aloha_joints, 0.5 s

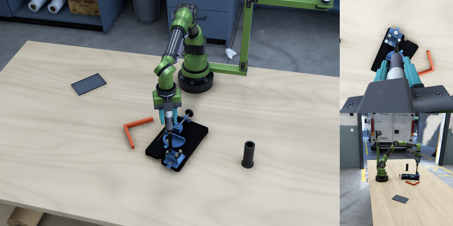R joints -2 28 -2 72 -26 93 -48, 488 9 231, 4 1 -100, 35 -94 0, 34. Camera 1487 334 1287, -68 -22 -70, -26 97 -5
[-0.031, 0.492, -0.028, 1.255, -0.459, 1.627, -0.845, 0.36]

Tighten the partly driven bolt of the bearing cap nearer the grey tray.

[-0.031, 0.490, -0.027, 1.276, -0.449, 1.601, -0.834, 0.00]
